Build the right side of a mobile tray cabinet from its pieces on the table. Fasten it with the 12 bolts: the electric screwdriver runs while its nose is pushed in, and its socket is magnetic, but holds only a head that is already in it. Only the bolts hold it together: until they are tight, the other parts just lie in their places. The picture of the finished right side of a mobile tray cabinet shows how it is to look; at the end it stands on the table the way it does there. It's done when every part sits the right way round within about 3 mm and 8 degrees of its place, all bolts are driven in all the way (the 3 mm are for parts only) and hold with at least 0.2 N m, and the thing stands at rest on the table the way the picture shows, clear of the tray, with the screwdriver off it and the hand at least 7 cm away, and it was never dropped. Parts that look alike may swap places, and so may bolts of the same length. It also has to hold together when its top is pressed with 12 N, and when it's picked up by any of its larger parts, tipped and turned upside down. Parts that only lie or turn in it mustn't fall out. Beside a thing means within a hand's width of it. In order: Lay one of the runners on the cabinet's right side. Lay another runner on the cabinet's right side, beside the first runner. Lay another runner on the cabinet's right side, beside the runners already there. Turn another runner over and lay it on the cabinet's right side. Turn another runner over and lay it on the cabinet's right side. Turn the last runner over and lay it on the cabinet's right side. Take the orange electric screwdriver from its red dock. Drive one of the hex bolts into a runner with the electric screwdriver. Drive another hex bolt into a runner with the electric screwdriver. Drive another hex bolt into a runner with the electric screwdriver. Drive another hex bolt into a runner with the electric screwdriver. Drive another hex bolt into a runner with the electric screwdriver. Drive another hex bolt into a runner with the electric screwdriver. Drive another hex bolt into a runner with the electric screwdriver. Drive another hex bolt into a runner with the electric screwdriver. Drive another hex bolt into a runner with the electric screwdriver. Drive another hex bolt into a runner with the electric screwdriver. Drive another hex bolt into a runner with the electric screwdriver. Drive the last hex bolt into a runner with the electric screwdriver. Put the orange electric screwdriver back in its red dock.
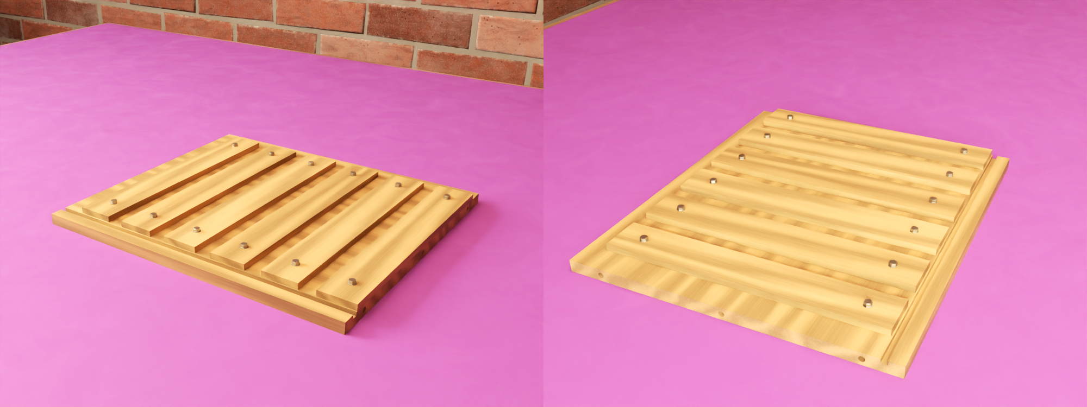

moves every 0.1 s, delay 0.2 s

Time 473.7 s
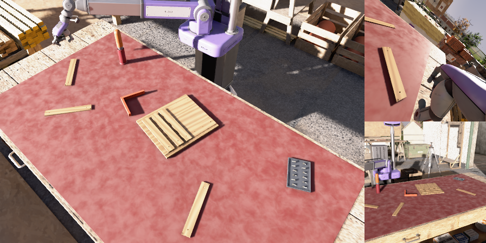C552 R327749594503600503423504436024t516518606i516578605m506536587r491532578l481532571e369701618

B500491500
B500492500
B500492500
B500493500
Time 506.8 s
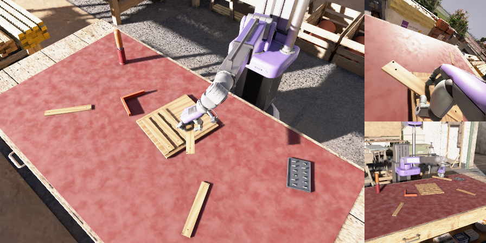C552 R506742433510599496401510507009t517526605i518568604m507532570r492528564l483531557e538694462

R483510554497518492500
R483510554497518492500
R484511554496518492500
R486513555496518492500
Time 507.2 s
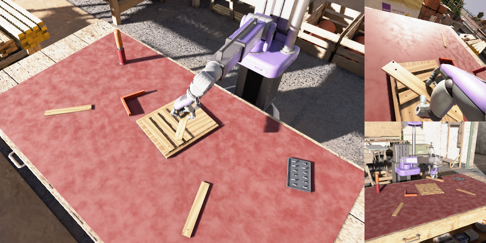C552 R499747454520597487407523529009t517526605i518568604m507532570r492528564l483531557e528696479

R487514555497517492500
R488515555497517492500
R488516554497517492500
R488517554497517493500
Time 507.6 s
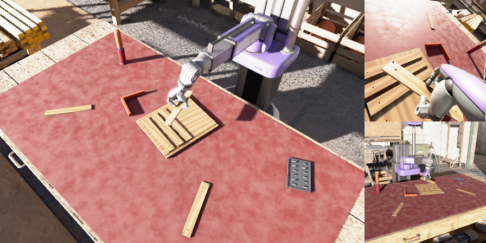C552 R494751472525594477418533546009t517526605i518568604m507532570r492528564l483531557e522699493

R486517553498517493500
R486517552498517493500
R487517544498514494500
R490516535498511495500
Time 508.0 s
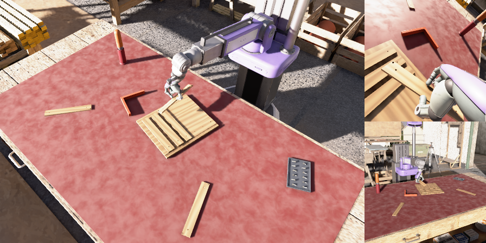C552 R488759495528590466437544564009t517526605i518568604m507532570r492528564l483531557e512705516

R494513522499507497500
R497509513500504499500
R499505505
R500501502
